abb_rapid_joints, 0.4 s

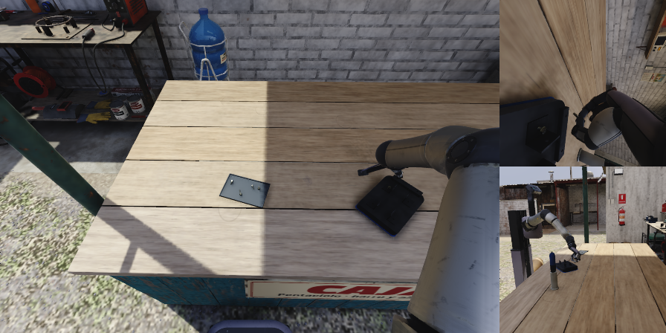R joints 120 29 -4 76 -104 -34 68, 555 -485 60, -23 -56 -80, 93 -38 0, 0, tips 15 34 90, 16 45 91, 6 38 55, -8 35 49. Torso joints 697. Base. Head 0 50. Camera 128 -2 605, 64 0 -77, 0 -100 0
MoveAbsJ [120.4,28.9,-3.5,76.2,-103.5,-33.9,68.3], vmax, fine, tool0;
g_MoveTo 0.0;
Set_thumb [15.0,33.5,90.1];
Set_index [15.8,45.2,91.0];
Set_middle [5.8,37.6,55.2];
Set_ring [-8.2,34.9,48.9];
Set_torso [696.9];
Set_base [0.0,0.0,0.0];
Set_head [0.0,49.9];

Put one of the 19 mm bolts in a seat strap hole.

MoveAbsJ [120.2,29.8,-4.4,75.2,-104.6,-32.3,67.7], vmax, fine, tool0;
Set_thumb [15.0,35.5,89.8];
Set_index [16.7,42.7,89.8];
Set_ring [-8.2,34.8,49.2];
Set_base [0.0,0.2,0.0];
